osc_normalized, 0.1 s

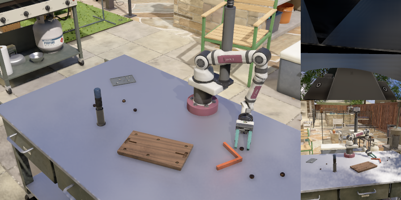R 149 359 12, 81 47 -35, -50 87 0, 44. Camera 1370 1070 1114, -58 -63 -52, -72 69 -3

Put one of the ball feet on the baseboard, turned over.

[0.000, 0.000, 0.000, 0.000, 0.000, 0.000, 0.90]
